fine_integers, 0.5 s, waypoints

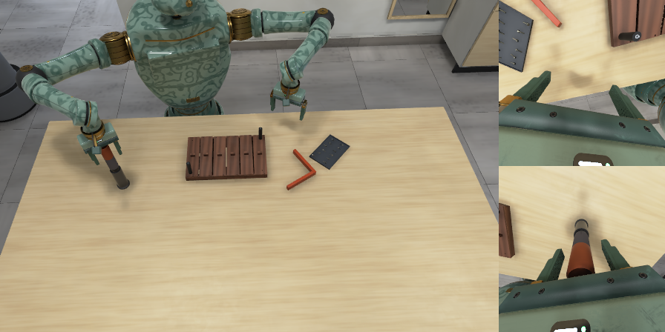R 494 -345 180, 0 0 -100, 26 -97 0, 70. L 436 331 124, 0 0 -100, -67 -74 0, 110. Base. Camera 1364 -88 1190, -55 16 -82, 29 96 -1
49423,-34464,18006,31138,4118,15,7001,43599,33064,12366,29285,-11330,-34,10971,0,0,0

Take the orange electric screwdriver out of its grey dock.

49402,-34481,16840,31148,4110,40,7001,43595,33066,12363,29292,-11326,-62,11000,1,4,0
